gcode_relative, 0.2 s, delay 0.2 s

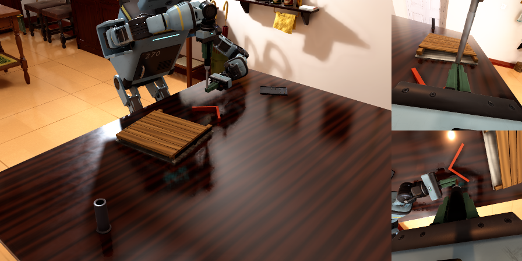R 521 0 286, 1 0 -100, 17 -99 1, 29. L 518 9 104, 17 -97 -14, -98 -17 0, 2. Base. Camera 1921 -1150 920, -69 53 -50, 61 79 0

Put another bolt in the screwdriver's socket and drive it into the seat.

T1 G91 G1 X0.0 Y0.0 Z0.0 A0.0 B0.0 C0.0 S0.0
T2 G91 G1 X0.2 Y-0.5 Z5.2 A0.0 B0.0 C0.0 S2.8
